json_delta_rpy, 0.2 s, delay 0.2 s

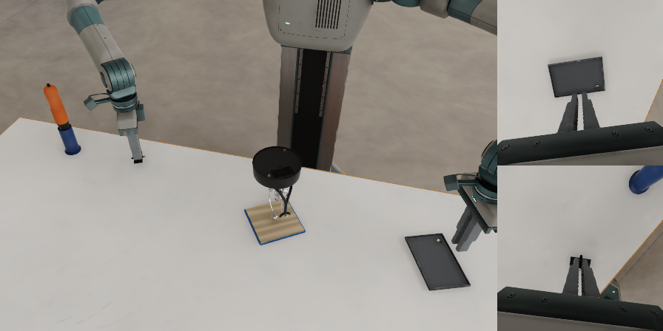R 455 -430 802, 0 0 -100, -90 -44 0, 7. L 575 435 824, 0 -1 -100, -93 -36 1, 10. Base. Camera 1274 125 1626, -71 -19 -68, -26 97 -1

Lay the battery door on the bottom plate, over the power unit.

{"right": {"position": {"x": 11.4, "y": 38.7, "z": 24.4}, "rotation": {"roll": -0.3, "pitch": -0.3, "yaw": -7.2}, "grip": 0.00}, "left": {"position": {"x": 0.3, "y": 0.5, "z": -0.5}}}
